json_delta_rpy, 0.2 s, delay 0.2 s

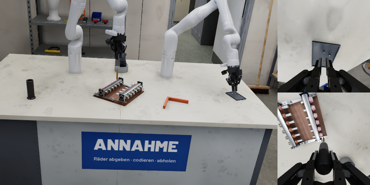R 262 -30 969, 0 0 -100, -71 -70 0, 31. L 342 738 812, 28 16 -94, -50 87 0, 11. Camera 2093 -18 1566, -90 7 -42, 4 100 7

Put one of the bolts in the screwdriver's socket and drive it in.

{"right": {"position": {"x": 0.1, "y": 0.2, "z": -1.1}, "grip": 0.01}}
